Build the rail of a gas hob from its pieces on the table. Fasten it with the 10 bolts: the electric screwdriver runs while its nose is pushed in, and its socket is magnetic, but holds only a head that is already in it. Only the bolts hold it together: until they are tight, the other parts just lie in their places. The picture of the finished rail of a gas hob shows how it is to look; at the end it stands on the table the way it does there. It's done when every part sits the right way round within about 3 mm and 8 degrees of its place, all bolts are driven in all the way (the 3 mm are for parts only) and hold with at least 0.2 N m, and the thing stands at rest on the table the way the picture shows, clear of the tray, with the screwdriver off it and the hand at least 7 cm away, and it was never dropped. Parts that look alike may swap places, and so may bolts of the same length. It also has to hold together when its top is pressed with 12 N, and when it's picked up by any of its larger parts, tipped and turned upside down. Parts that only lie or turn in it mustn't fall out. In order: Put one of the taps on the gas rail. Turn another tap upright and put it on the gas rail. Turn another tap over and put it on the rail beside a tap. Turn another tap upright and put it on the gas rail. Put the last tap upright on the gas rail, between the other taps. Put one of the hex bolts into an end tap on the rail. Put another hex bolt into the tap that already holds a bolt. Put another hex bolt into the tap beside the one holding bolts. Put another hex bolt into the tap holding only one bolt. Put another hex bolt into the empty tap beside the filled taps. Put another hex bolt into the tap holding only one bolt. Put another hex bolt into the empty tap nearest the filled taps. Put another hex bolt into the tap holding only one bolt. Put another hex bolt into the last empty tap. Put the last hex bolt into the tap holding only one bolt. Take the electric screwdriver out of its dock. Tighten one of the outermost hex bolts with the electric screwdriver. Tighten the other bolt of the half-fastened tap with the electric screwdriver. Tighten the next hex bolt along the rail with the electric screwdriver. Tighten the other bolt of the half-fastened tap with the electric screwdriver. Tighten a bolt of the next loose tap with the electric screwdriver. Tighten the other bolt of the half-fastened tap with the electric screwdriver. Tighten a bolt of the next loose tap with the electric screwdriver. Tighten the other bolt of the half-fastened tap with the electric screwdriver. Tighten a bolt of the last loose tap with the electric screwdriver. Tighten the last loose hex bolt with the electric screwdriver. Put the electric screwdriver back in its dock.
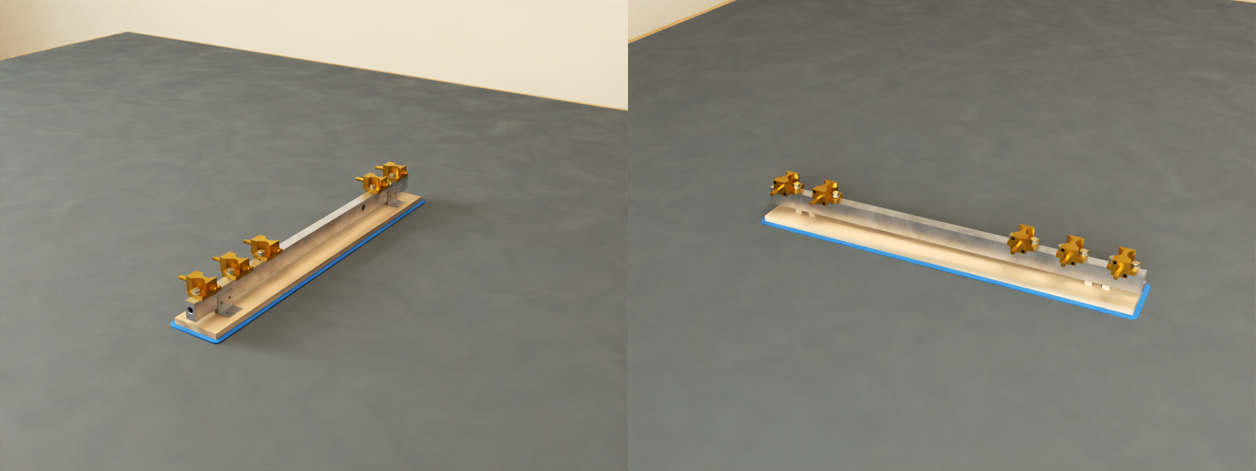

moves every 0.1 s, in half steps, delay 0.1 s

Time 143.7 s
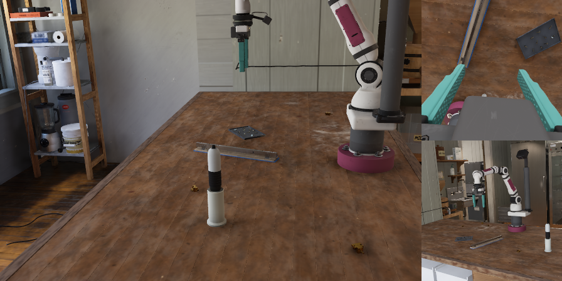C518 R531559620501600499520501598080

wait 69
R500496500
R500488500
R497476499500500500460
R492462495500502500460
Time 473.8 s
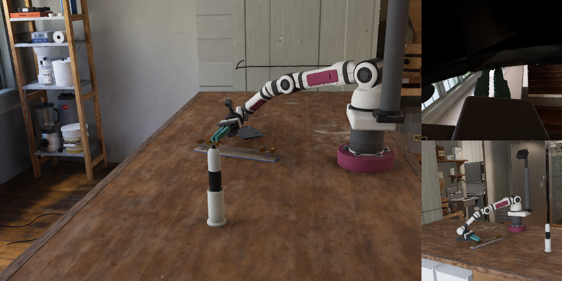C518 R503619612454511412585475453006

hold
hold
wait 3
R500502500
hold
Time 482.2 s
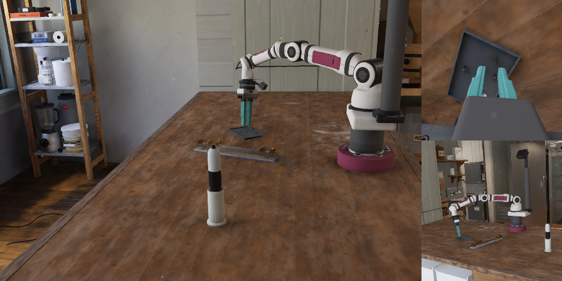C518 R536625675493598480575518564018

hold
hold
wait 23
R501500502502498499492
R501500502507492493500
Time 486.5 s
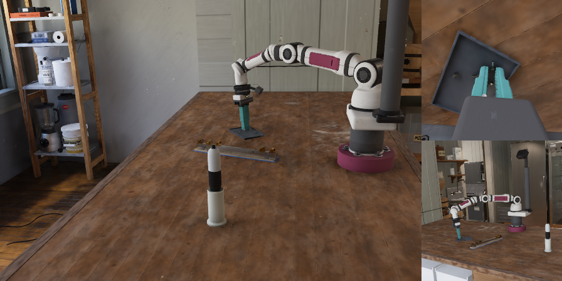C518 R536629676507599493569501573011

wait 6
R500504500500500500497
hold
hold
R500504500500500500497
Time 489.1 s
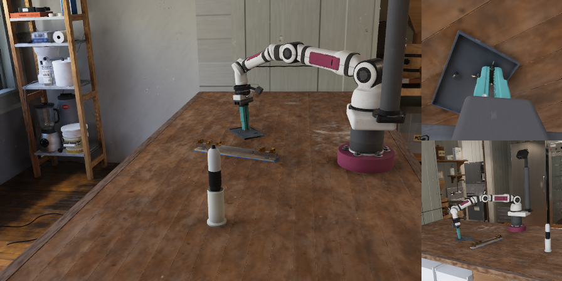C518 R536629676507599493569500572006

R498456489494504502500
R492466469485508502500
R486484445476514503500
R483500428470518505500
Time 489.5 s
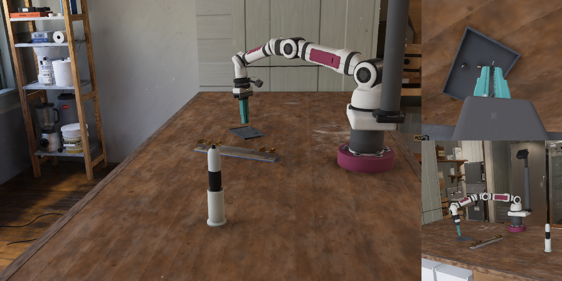C518 R535622673505599488571504570006

R483502421467520504500
R482500419465520505500
R481498417464520504500
R480496420464520504500
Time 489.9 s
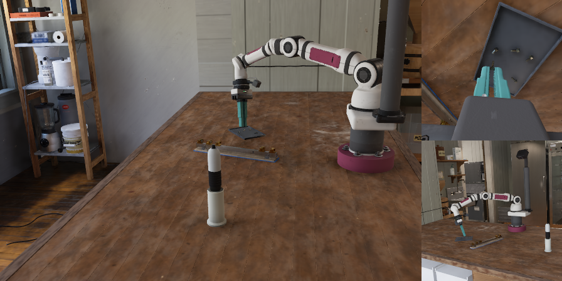C518 R531622658499594467579521557006

R479496423463520502500
R480494427463522502500
R478490429465522501500
R479486433465520501500
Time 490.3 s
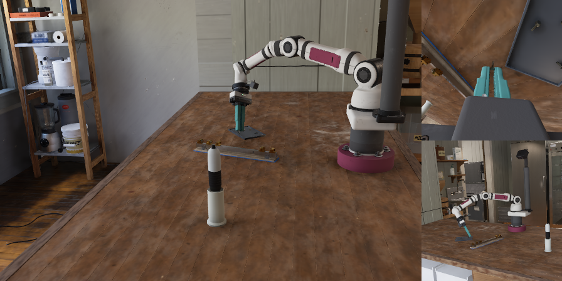C518 R527621642491583446586534538006

R476486437464520499500
R477486441464520499500
R476484444464520499500
R477482448464520499500
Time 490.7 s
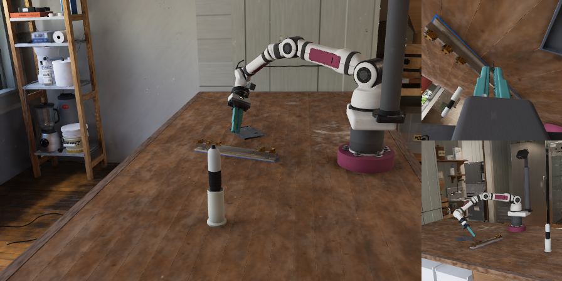C518 R522618630482568429590540517006

R478482450463520498500
R480482454463520498500
R479482459463518498500
R479482466465518496500
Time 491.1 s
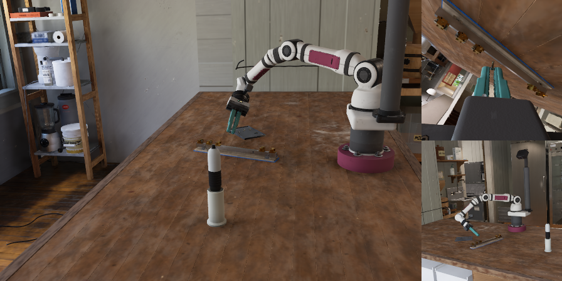C518 R518614619472549417591540494006

R478482469465518496500
R478480473465520496500
R478482476465520496500
R478484481466518495500
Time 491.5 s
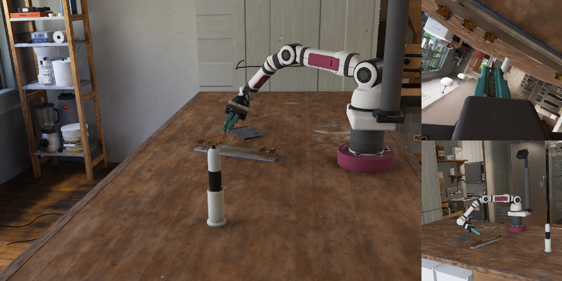C518 R513610613462528412590534472006

R480488487469516496500
R485500491475514497500
R490514495485510498500
R494522499492504498500
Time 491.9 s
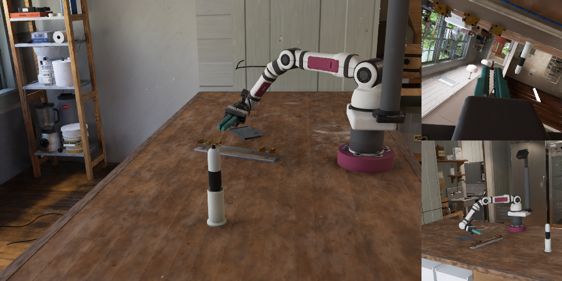C518 R509608610453510413587523456006

R500522500
R502520499
R502514499
R500508500500502500505
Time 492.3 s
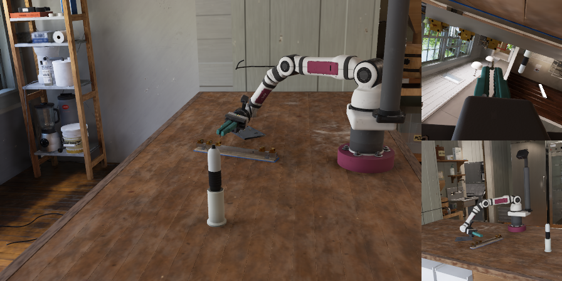C518 R509613610451507413586521454006

hold
hold
hold
hold
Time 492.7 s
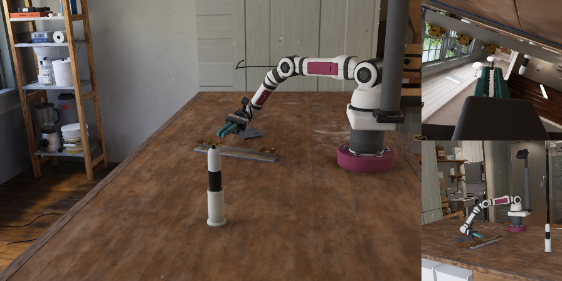C518 R509614610451507413586521453006

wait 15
R498502501498498497500
R498506501
R500510500
R500512500
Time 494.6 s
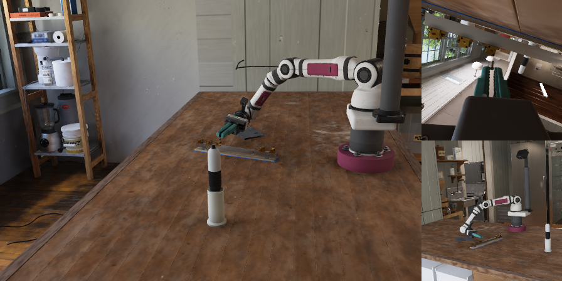C518 R509615610452507413587519454006

R500512500
R500512500
R500510500
R500508500
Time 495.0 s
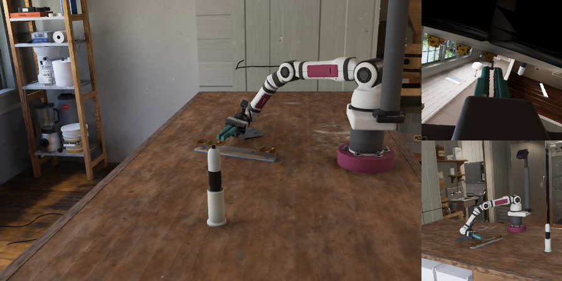C518 R509617610452507413586519453006

R500506500
hold
hold
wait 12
R500500500498500501500
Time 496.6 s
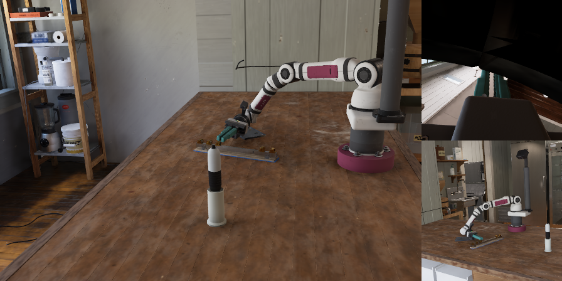C518 R509618610451507413586519453006

R500500500497500502500
R501502502
R501506502
R500506500
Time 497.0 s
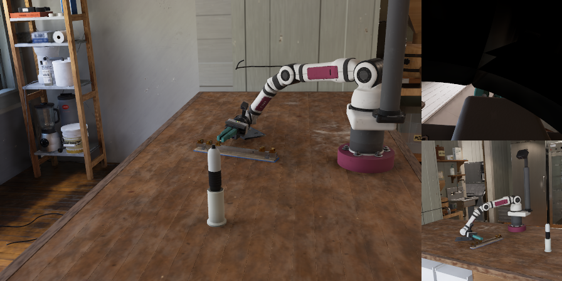C518 R509618610451506413586519453006

hold
hold
hold
hold
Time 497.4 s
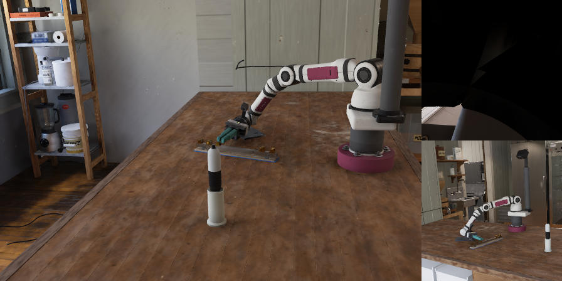C518 R509619610451505413586519453006

hold
R500502500
hold
hold
hold
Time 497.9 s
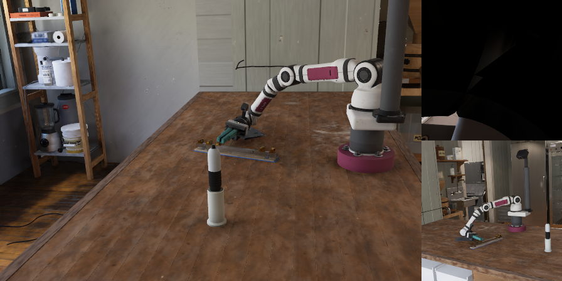C518 R509619610451505413586519453006

hold
hold
R500500500500500500514
R500500500500500500506
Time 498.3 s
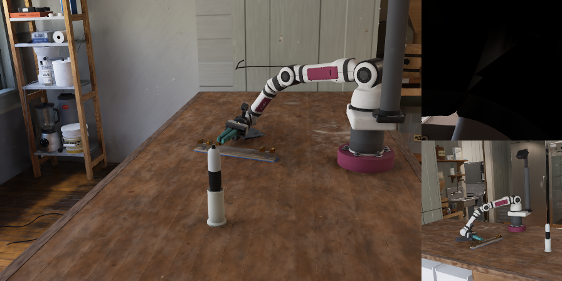C518 R509619610451506413586519453006

hold
R500500500500500500495
hold
R500498500499500498500
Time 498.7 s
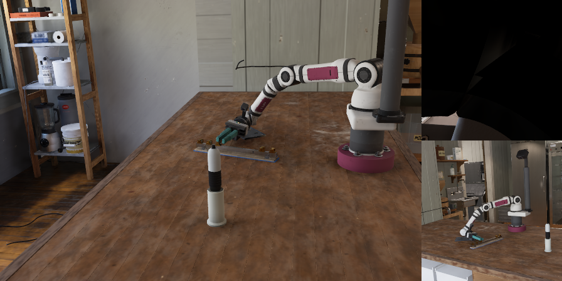C518 R509619610451506413586519453012

R500496500500500496500
R500494500500500493497
R500492500500500488525
R500492500498500485500
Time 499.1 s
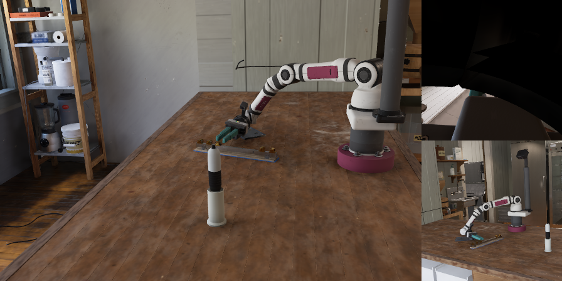C518 R509618610452507413587516453012

R500492500498500485500
R500494500500500488500
R500496500500500493500
hold
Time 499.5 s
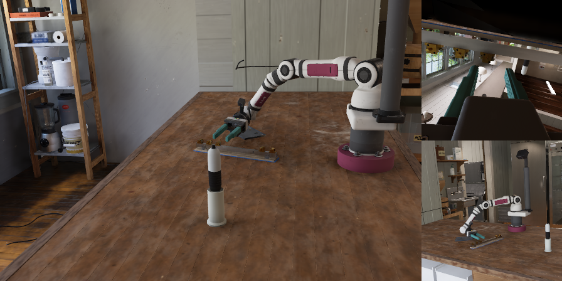C518 R509617610452511413588507453040

R500498500499500498500
hold
hold
hold
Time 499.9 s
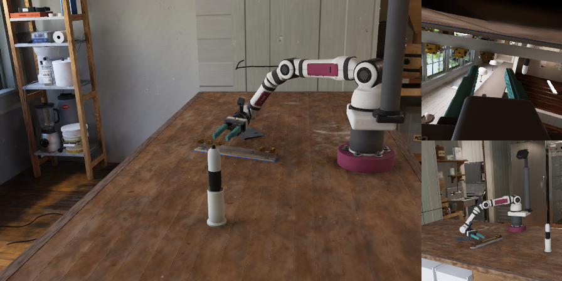C518 R509617610452511413588506453040

hold
hold
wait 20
R500494500
R500484500
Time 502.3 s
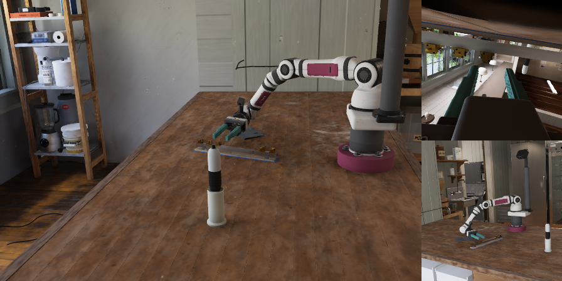C518 R509617610452511413588506453040

R502472499501500502478
R503464498505498504500
R508466497513494509500
R515478493519490514500
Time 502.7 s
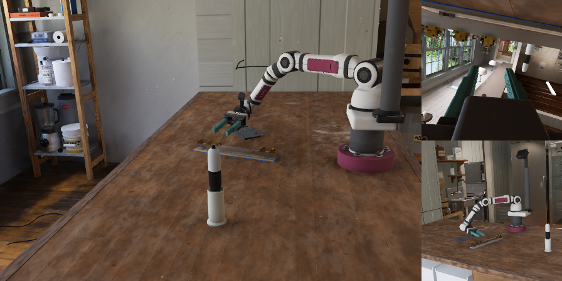C518 R509611610452512413588509453040

R519490493525486520500
R522496493527482521500
R522498493527482521500
R522500493527482521500
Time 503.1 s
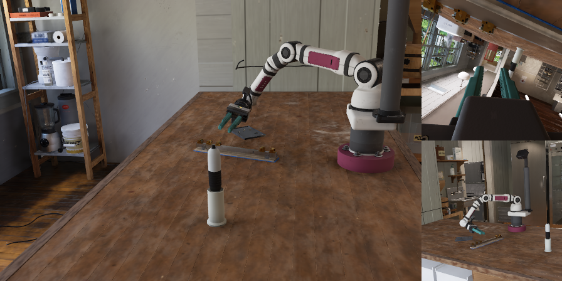C518 R513608608459522412589528465018

R522500493527480523500
R525502494526478522500
R526502496526478522500
R526502496524478523500
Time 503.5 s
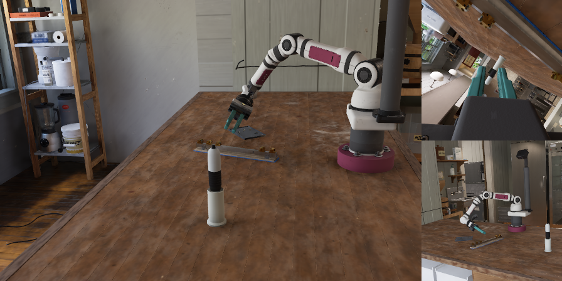C518 R518609607466533412587547484018

R526502496523478521500
R527500497523476521500
R528500499523476521500
R529502501521476522500
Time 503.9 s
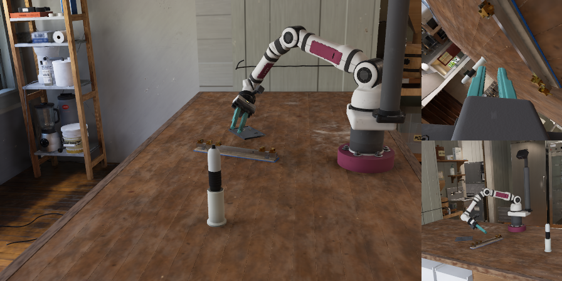C518 R523609606474543414578562507018

R527502502521474522500
R525502503520474520500
R524504504520474520500
R525504506520474520500
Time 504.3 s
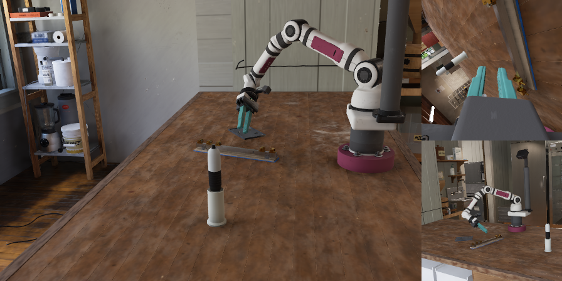C518 R529609606481552417565570530018

R524506508520472520500
R521506510520472520500
R519508512519472519500
R520508513519472519500
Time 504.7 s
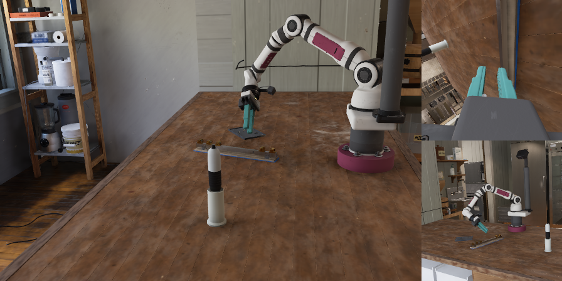C518 R533610608488562422546573551018

R519508514517470520500
R515508516517470520500
R512510519517470520500
R510510520516470518500
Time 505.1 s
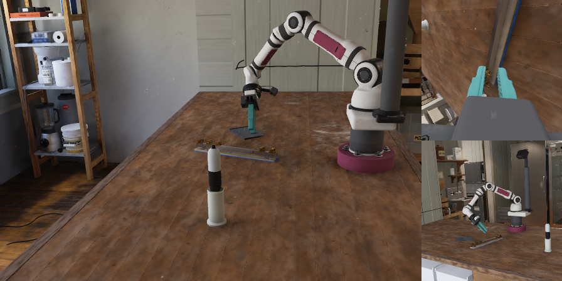C518 R537612611494570429523570567018

R510510522516470518500
R509510525518470517500
R508510528518470517500
R508510528516468518500
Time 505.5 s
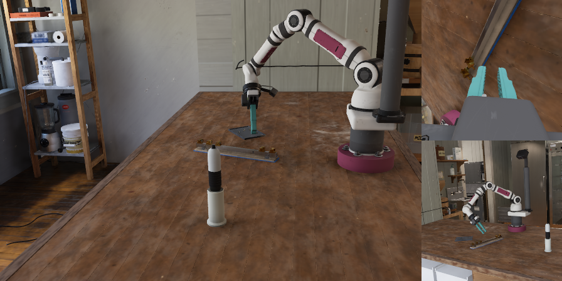C518 R539614616499578437498563578018

R507510529516468518500
R503512531517468515500
R500512531517468515500
R499510532517468515500
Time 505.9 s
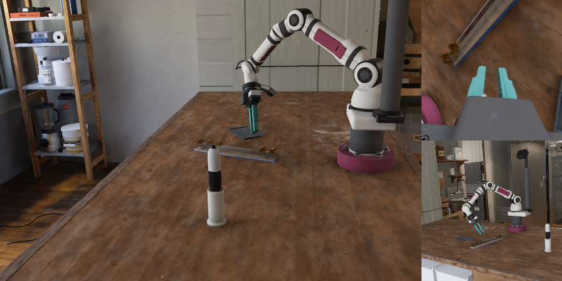C518 R540617622502584446473552581018

R497508533516468514500
R498510534516468514500
R496510535516468514500
R493508538516466514500
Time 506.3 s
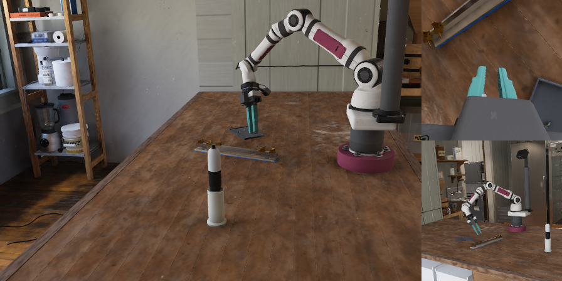C518 R540619629504590457449539577018

R490508540516466514500
R489510542516466514500
R489510542516466511500
R489510542516466511500
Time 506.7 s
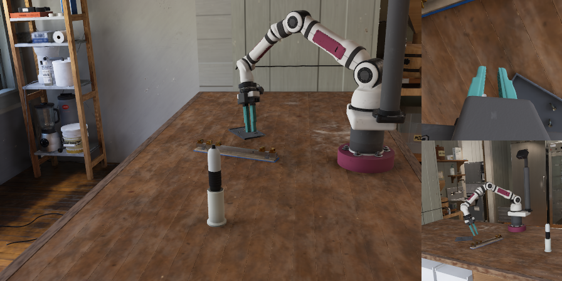C518 R538621637505595468428526565018

R489508542516466511500
R487504544516466511500
R486502545517466508500
R487504544517466508500
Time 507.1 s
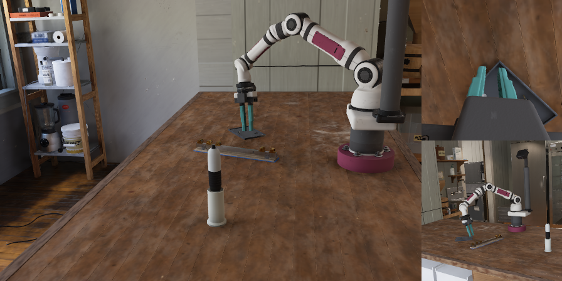C518 R536622646504598480413513547018

R486504545517466508500
R485504543516466506500
R484502541518464505500
R484502538518464505500
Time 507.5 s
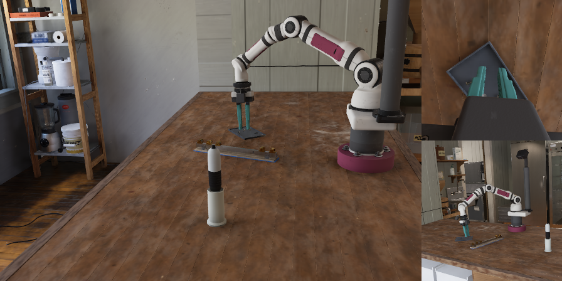C518 R533623655503600492403505525018

R483504537517466504500
R485506536517468504500
R487506532514472503500
R491504527511478502500
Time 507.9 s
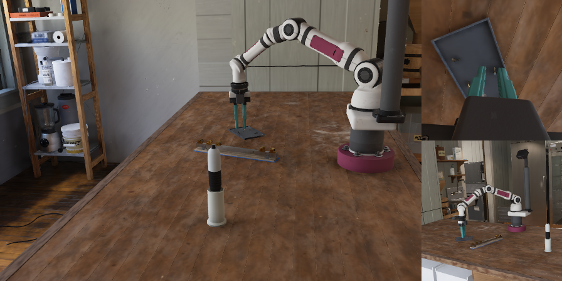C518 R530624663501600504400501501018

R493504519508486502500
R496506512506490501500
R497508507503494501500
R499506506503496501500
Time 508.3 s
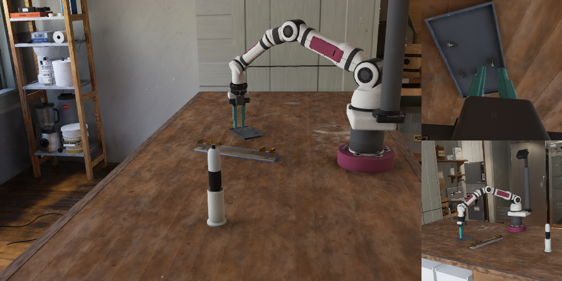C518 R529625666499600509400500491018

R498504504
hold
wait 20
R500500500500500500493
R500502500
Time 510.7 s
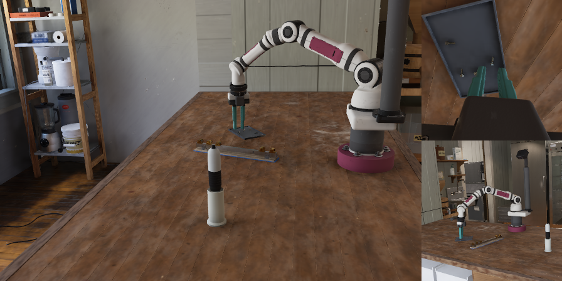C518 R528626667499600510401500490018

R499504498500502500500
R499504498
R500506500
R500508500
